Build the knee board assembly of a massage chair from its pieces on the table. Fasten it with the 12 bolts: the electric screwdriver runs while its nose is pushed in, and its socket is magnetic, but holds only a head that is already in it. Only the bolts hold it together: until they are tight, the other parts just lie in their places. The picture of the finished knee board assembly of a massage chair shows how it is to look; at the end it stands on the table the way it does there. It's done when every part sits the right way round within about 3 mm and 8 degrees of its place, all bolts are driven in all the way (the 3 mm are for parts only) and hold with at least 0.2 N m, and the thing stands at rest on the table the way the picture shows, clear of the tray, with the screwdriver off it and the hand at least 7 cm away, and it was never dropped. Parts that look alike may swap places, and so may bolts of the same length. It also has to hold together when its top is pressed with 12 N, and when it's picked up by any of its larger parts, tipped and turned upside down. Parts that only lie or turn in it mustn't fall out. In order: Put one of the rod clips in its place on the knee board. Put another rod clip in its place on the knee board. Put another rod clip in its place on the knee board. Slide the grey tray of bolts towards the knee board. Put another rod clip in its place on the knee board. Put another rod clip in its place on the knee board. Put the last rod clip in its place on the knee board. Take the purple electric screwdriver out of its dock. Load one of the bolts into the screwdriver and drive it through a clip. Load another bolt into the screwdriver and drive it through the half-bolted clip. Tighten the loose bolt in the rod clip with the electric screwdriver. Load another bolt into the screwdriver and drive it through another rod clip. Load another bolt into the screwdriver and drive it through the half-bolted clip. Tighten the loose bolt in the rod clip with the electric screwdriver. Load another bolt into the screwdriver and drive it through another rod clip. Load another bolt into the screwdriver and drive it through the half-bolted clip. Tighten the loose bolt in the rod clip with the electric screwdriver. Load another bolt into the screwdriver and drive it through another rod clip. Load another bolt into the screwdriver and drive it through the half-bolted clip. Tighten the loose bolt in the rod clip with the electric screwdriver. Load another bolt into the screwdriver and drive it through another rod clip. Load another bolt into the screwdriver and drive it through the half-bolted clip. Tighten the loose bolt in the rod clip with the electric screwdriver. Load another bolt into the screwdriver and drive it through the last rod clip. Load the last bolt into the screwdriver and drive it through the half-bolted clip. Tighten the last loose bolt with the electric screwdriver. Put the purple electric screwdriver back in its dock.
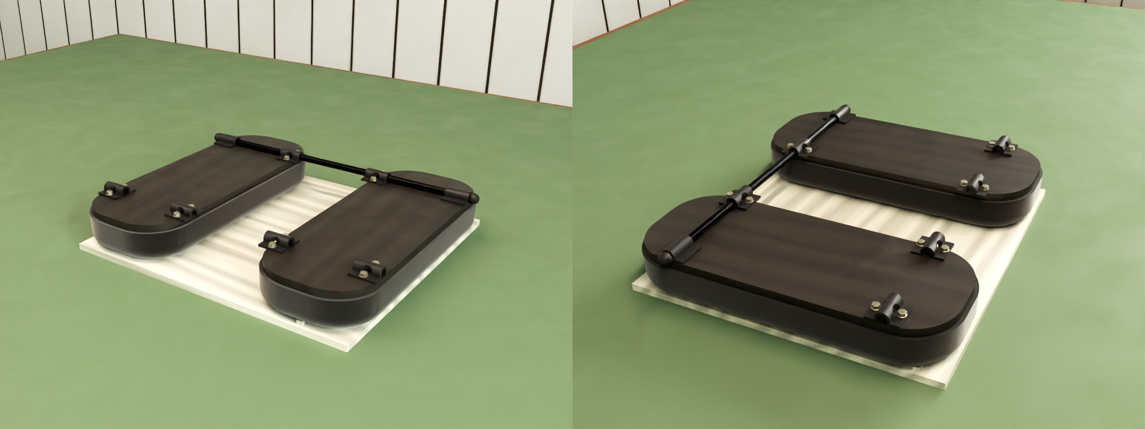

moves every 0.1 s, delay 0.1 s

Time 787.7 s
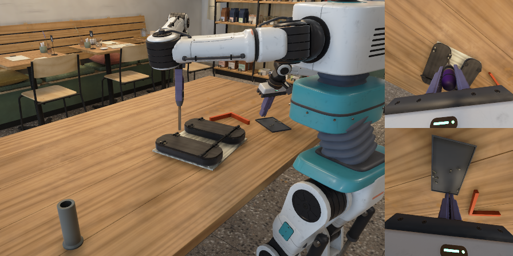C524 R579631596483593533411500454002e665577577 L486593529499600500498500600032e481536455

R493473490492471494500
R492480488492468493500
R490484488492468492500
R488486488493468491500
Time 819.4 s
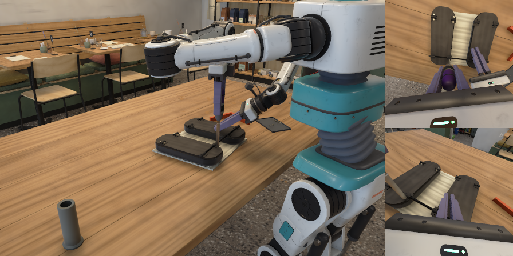C524 R522628539421559515519500598007e614547577 L521598505499600501531500595032e481538442

L498500502499500500500
L500500502
L502500502
L502500502
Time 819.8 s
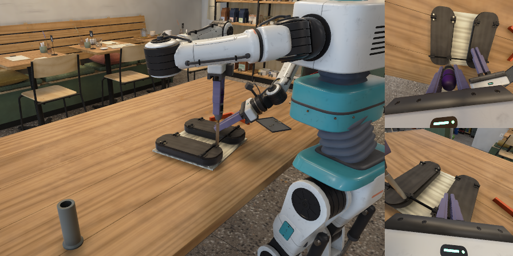C524 R522628539421559515519499598007e614547577 L521598506499600500531501595032e481539443

L501499501
L499500499
hold
hold
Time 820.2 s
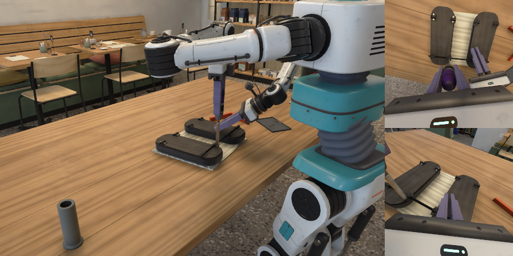C524 R522628539421559515519499598007e614547577 L521598506499600500531500595032e481539443

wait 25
L500501500
L500502500
L500504500
L499505500
hold
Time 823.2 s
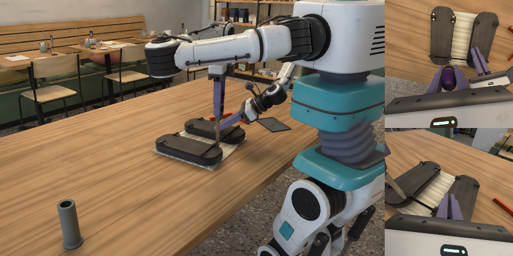C524 R522628539421559515519499598007e614547577 L521598506499600500531500595032e481539443

Le500497499
L500503500
hold
L500504500
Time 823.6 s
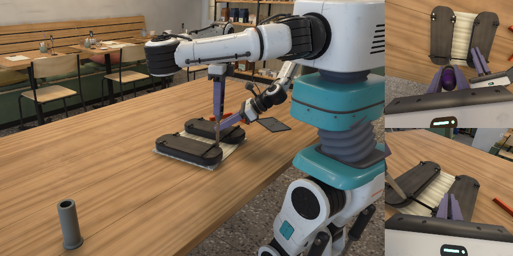C524 R522628539421559515519499598007e614546577 L521598506499600500531500595032e481538443

hold
hold
L499503501
hold
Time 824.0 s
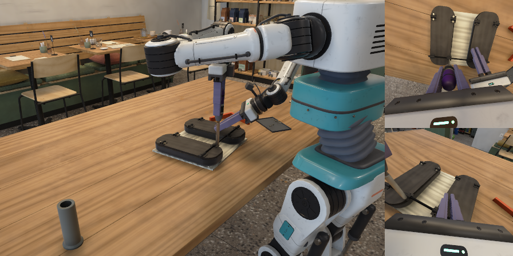C524 R522628539421559515519499598007e614547577 L521598506499600500531501595032e481538443

hold
L500503500
hold
hold
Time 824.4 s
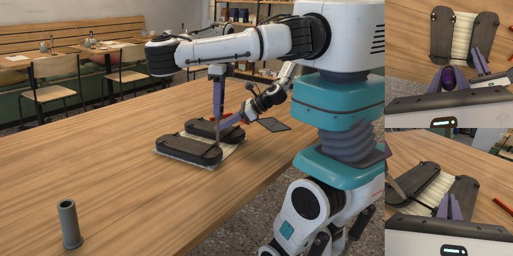C524 R522628539421559515519499598007e614546577 L521598506499600500531501595032e481538443

hold
L499501500
L499499500
hold
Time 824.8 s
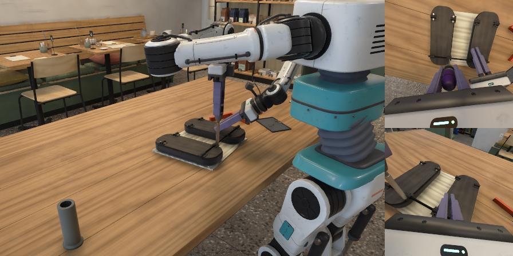C524 R522628539421559515519500598007e614546577 L521598506499600500531500595032e481538443

L500500501
hold
hold
hold
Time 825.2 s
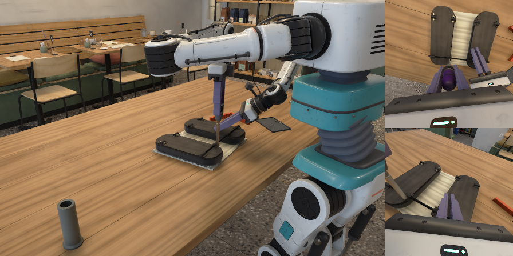C524 R522628539421559515519500598007e614546577 L521598506499600500531501595032e481538443

hold
hold
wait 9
L499499500
L499494501
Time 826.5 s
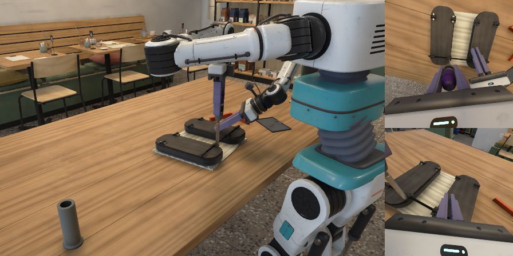C524 R522628539421559515519500598007e614546577 L521598506499600500531501595032e481538443

L498488502
L498486502
L498489502
L498493502
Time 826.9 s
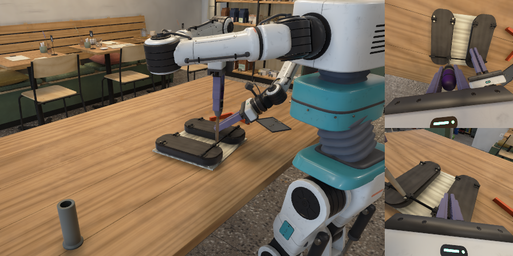C524 R522628539421559515519500598007e614546577 L520593506499600500531500595032e481536444

L499498501500500500500
hold
L500500500
hold
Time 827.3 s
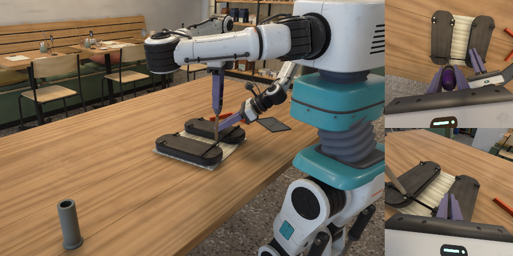C524 R522628539421559515519500598007e614546577 L520593507499600500531500595032e481536444

hold
hold
hold
hold
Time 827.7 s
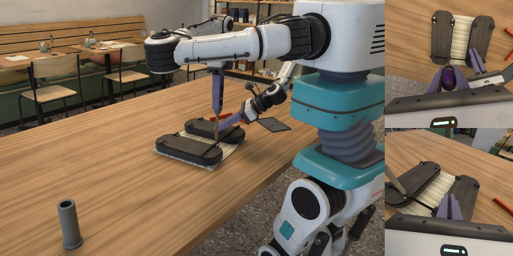C524 R522628539421559515519500598007e614546577 L520593507499600500531500595032e481536444

hold
hold
hold
hold
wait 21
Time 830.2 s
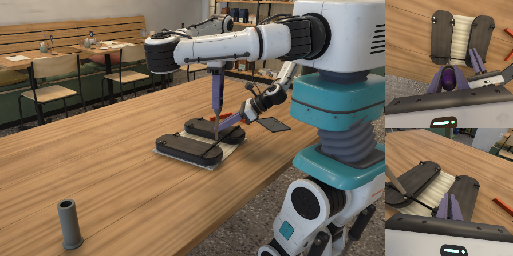C524 R522628539421559515519500598007e614546577 L520593507499600500531500595032e481536444

hold
hold
hold
hold
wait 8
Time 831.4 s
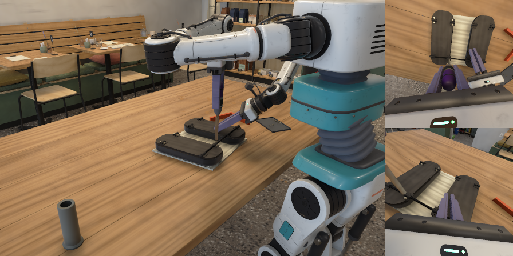C524 R522628539421559515519500598007e614546577 L520593507499600500531500595032e481536444

hold
hold
hold
hold
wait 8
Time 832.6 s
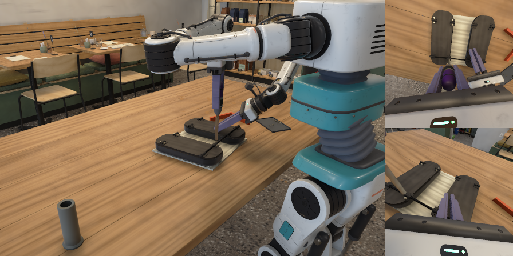C524 R522628539421559515519500598007e614546577 L520593507499600500531500595032e481536444

hold
hold
hold
hold
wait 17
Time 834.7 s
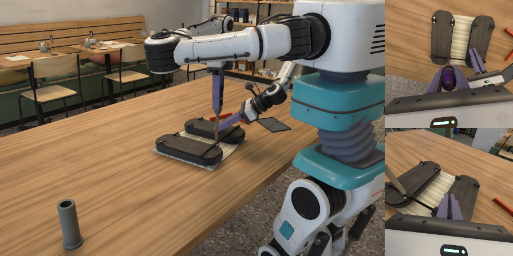C524 R522628539421559515519500598007e614546577 L520593507499600500531500595032e481536444

hold
hold
hold
hold
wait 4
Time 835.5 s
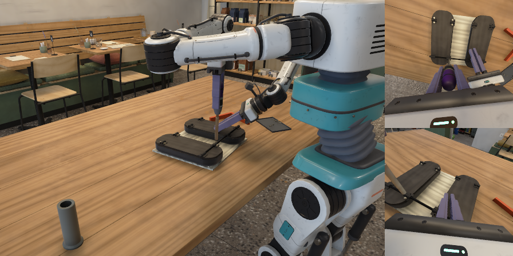C524 R522628539421559515519500598007e614546577 L520593507499600500531500595032e481536444

hold
hold
hold
hold
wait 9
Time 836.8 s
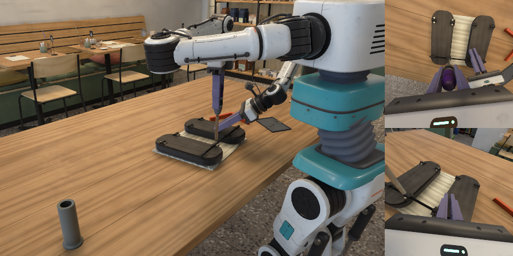C524 R522628539421559515519500598007e614546577 L520593507499600500531500595032e481536444

hold
hold
hold
hold
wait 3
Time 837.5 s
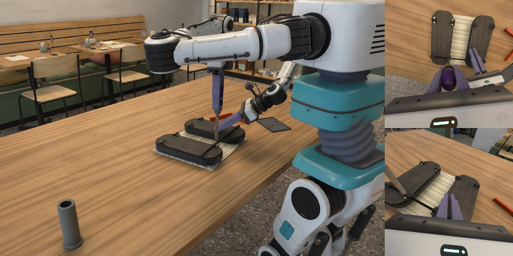C524 R522628539421559515519500598007e614546577 L520593507499600500531500595032e481536444

hold
hold
hold
hold
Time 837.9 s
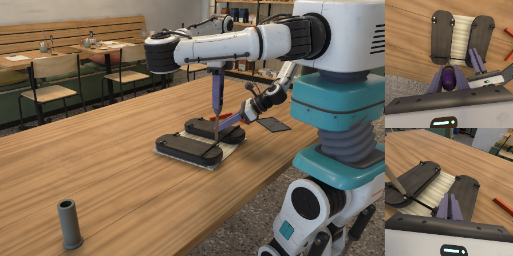C524 R522628539421559515519500598007e614546577 L520593507499600500531500595032e481536444

hold
hold
hold
hold
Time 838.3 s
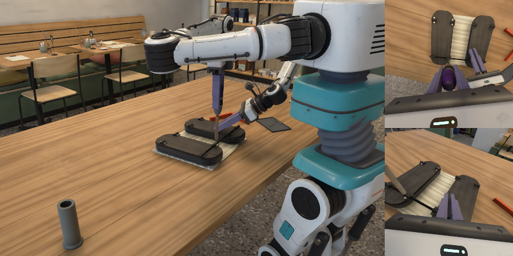C524 R522628539421559515519500598007e614546577 L520593507499600500531500595032e481536444

hold
hold
hold
hold
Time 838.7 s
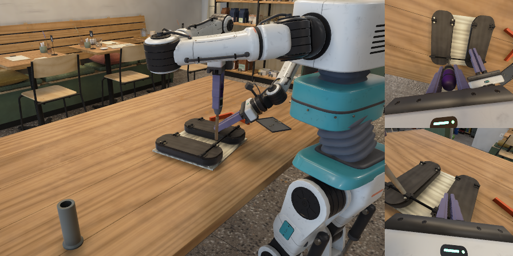C524 R522628539421559515519500598007e614546577 L520593507499600500531500595032e481536444

hold
hold
hold
hold
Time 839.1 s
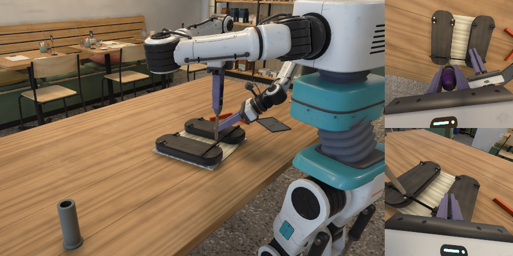C524 R522628539421559515519500598007e614546577 L520593507499600500531500595032e481536444

hold
hold
hold
hold
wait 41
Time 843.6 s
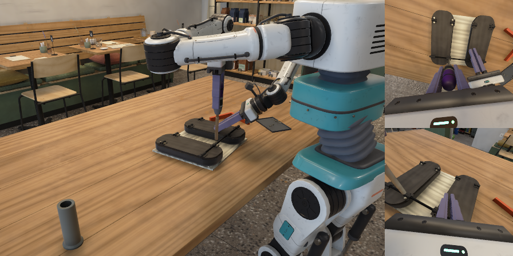C524 R522628539421559515519500598007e614546577 L520593507499600500531500595032e481536444

hold
hold
hold
hold
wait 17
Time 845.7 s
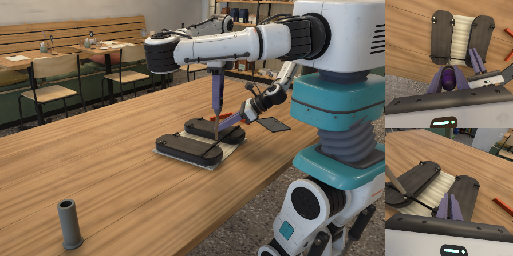C524 R522628539421559515519500598007e614546577 L520593507499600500531500595032e481536444

hold
hold
hold
hold
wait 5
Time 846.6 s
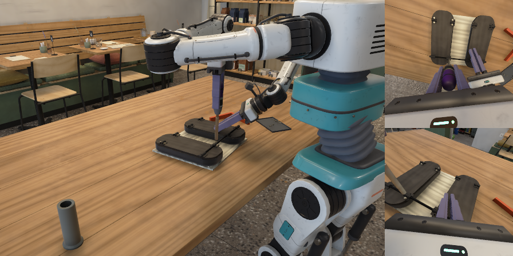C524 R522628539421559515519500598007e614546577 L520593507499600500531500595032e481536444

hold
hold
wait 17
R501502501
R501493501
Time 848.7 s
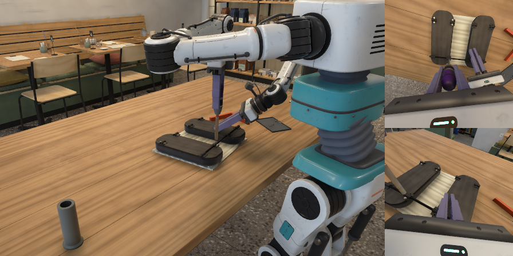C524 R522628539421560515519500598007e614546577 L520593507499600500531500595032e481536444

R505482504
R515474510
R528475517
R537481522
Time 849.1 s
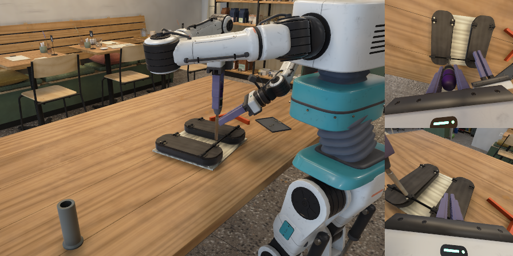C524 R529619543422560515519500598007e620538583 L520593507499600500531500595032e481536444

R542487524
R545492526
R544495526500503499500e554500516
R540497522499509498500
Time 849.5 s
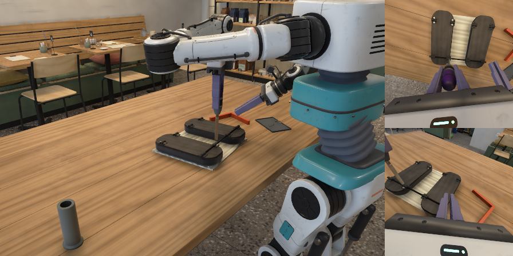C524 R548615554422561516520500598007e641534591 L520593507499600500531500595032e481536444

R533500518498517496500
R522501512498526494500
R514501507496532492500
R511502504495534492500
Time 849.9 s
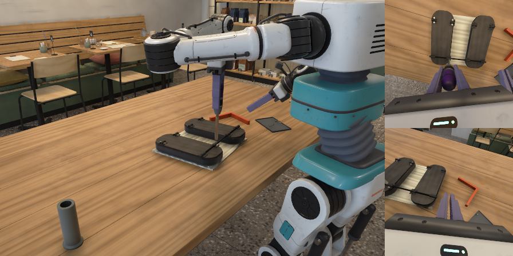C524 R559615560437568538553501585007e640538590 L520593507499600500531500595032e481536444

R511502504495534492500e460518485
R510501504494534493500e462511484
R509501504493534495500
R509501504492534496500
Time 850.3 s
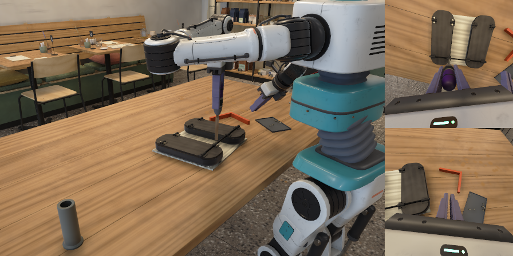C524 R563615561469577555587500549007e625545584 L520593507499600500531500595032e481536444

R510502504491534496500e481503490
R509501505491533498500e481486493
R508501506492533499500e485479496
R508502506491533500500e491482498
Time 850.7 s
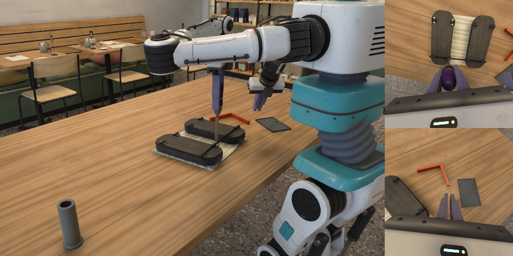C524 R567616564500585552600500500007e618542581 L520593507499600500531500595032e481537444

R508502506491533501500e497485500
R508501506492533503500e503492503
R508502506492533504500
R508503507492533505500
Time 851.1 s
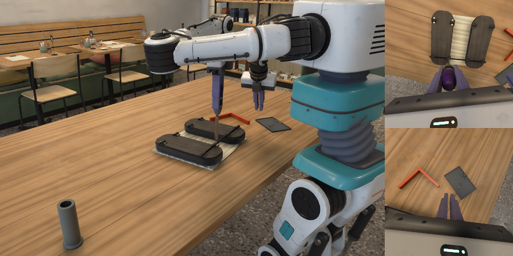C524 R570616566520591535587500451007e619539582 L520593507499600500531500595032e481537444

R508503509493533506500
R509505509494532506500
R509505509495532507500e523506510
R509505508495533508500
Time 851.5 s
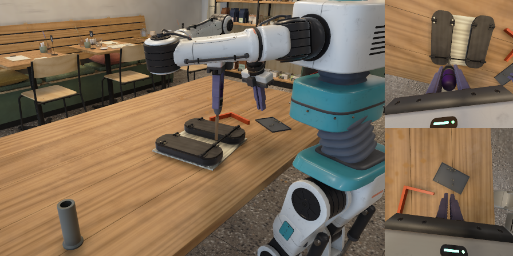C524 R573618570523596515553500415007e627543586 L520593507499600500531500595032e481537444

R508504508496533509500
R509504509498533509500
R510505509499533508500
R510507509500533509500
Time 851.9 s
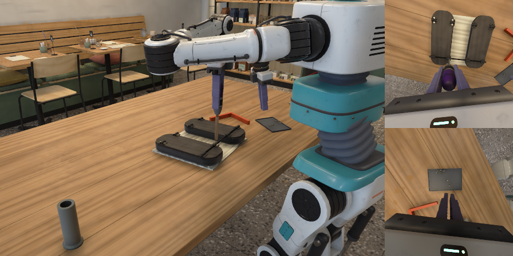C524 R577620574514599501505500400007e641546589 L520593507499600500531500595032e481537444

R509508509501533509500
R509508508502533509500
R510508508503533508500
R510508508504533508500
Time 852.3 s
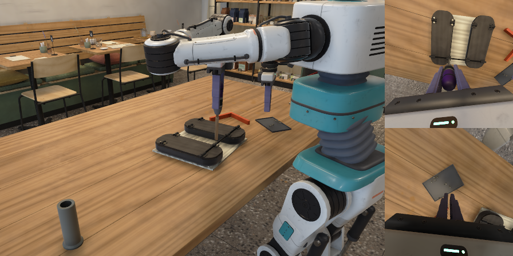C524 R581623578501600500456501410007e655550590 L520593507499600500531500595032e481537444

R510509507505533507500
R509510506506533507500
R508510505507532506500
R507510504507530505500
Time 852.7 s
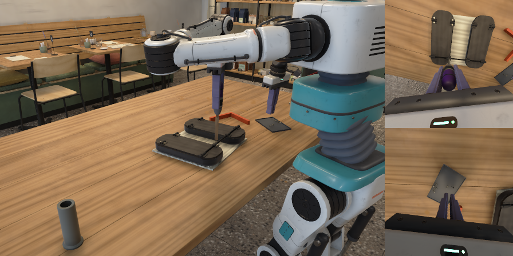C524 R585627581493599511419501442007e664554589 L520593507499600500531500595032e481537444

R507511503506528504500
R506513502505524502500
R505513502504518501500
R503513501503510501500
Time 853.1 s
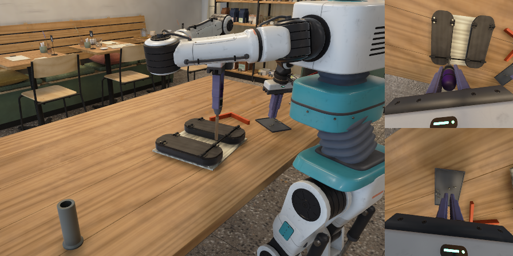C524 R588633582495598521403500474007e664560587 L520593507499600500531500595032e481537444

R502512500
hold
R500501500500500500500
hold
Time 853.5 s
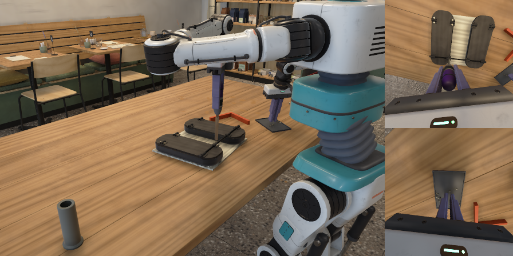C524 R588636582495597523403500477007e664561586 L520593507499600500531500595032e481537444

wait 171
R500502500
R500507500
R500511501
R500510501
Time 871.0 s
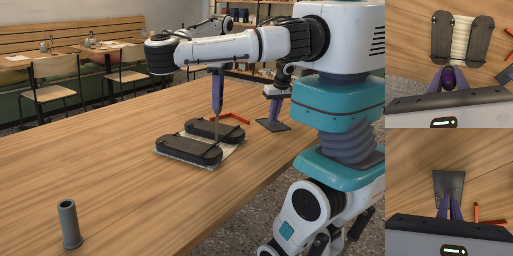C524 R588638583495597523403500477007e664562586 L520593507499600500531500595032e481537444

R499506500
R499503500
hold
hold
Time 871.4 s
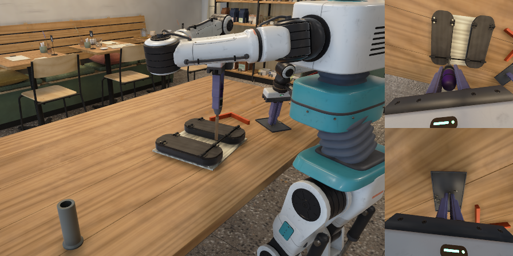C524 R588640583495597523403500477007e664563585 L520593507499600500531500595032e481537444

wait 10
R500501500500500500493
hold
hold
hold
hold
hold
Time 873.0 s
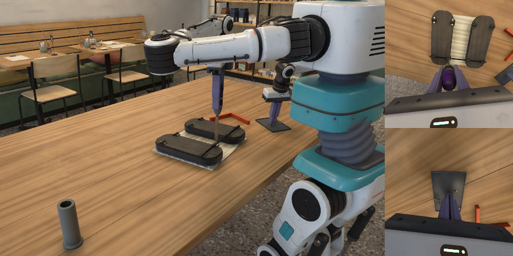C524 R588640583495597523403500477002e664563585 L520593507499600500531500595032e481537444

hold
hold
hold
hold
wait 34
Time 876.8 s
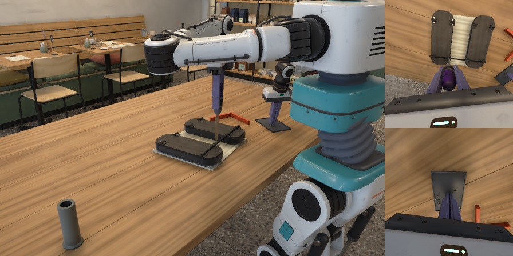C524 R588640583495597523403500477002e664563585 L520593507499600500531500595032e481537444

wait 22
R500496500
R500487500e500491503
R499477500496502499500
R497472499489504498500
R494472496484506497500
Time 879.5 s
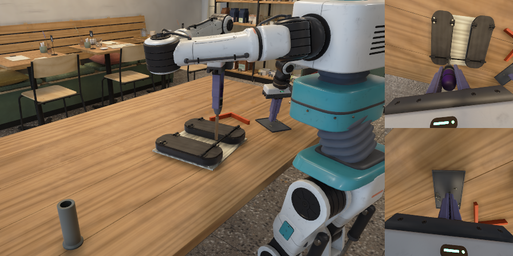C524 R588634583495598521402500478002e664560586 L520593507499600500531500595032e481536444

R490475493482508497500
R486478490482509497500
R484480489481509498500
R482483488481510499500
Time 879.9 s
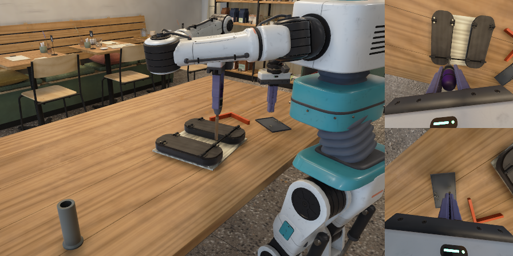C524 R583622579501600492400500491002e657556588 L520593507499600500531500595032e481537444

R481485488482510500500
R481487488482510501500
R481489487482510502500
R481491487482510502500
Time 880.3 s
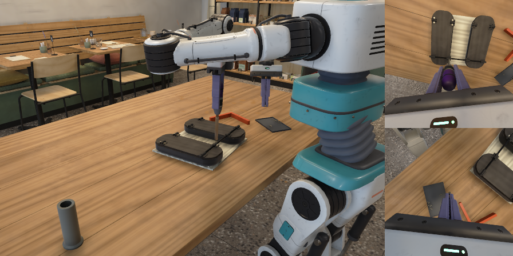C524 R575616574498593464400500506002e650558587 L520593507499600500531500595032e481536444

R480492487482510503500
R480493487482511503500
R480494487482511504500
R480494488482510505500
